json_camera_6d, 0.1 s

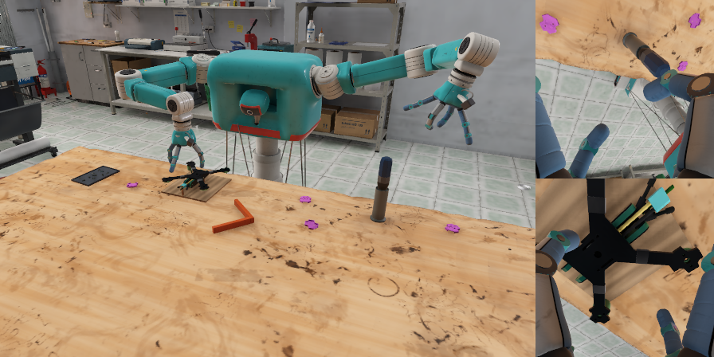R -290 -56 1346, 0 90 44, -95 -14 28, 106, tips 0 -60 123, 96 0 109, 0 60 124, -96 0 109. L 449 -137 1023, -27 81 53, -71 20 -67, 48, tips 0 30 111, 96 0 108, 0 -31 111, -95 0 109. Base. Camera 635, 0 -90 -44
{"right": {"position": [-0.290, -0.056, 1.346], "rotation": [-0.318, 0.417, -0.852, -0.948, -0.140, 0.285], "gripper": 0.106, "thumb": [0.000, -0.060, 0.123], "index": [0.096, 0.000, 0.109], "middle": [0.000, 0.060, 0.124], "ring": [-0.096, 0.000, 0.109]}, "left": {"position": [0.449, -0.137, 1.023], "rotation": [0.649, 0.554, -0.521, -0.713, 0.203, -0.671], "gripper": 0.048, "thumb": [0.000, 0.030, 0.111], "index": [0.096, 0.000, 0.108], "middle": [0.000, -0.031, 0.111], "ring": [-0.095, 0.000, 0.109]}, "base": [0.000, 0.000, 0.000]}

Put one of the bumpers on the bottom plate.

{"right": {"position": [-0.344, -0.056, 1.348], "rotation": [-0.191, 0.432, -0.881, -0.982, -0.085, 0.171], "gripper": 0.093, "thumb": [0.000, -0.056, 0.123], "index": [0.096, 0.000, 0.108], "middle": [0.000, 0.050, 0.124], "ring": [-0.096, 0.000, 0.109]}, "left": {"position": [0.467, -0.097, 1.038], "rotation": [0.767, 0.475, -0.431, -0.601, 0.298, -0.742], "gripper": 0.048, "thumb": [0.000, 0.030, 0.111], "index": [0.096, 0.000, 0.108], "middle": [0.000, -0.030, 0.111], "ring": [-0.097, 0.000, 0.107]}, "base": [0.000, 0.000, 0.000]}
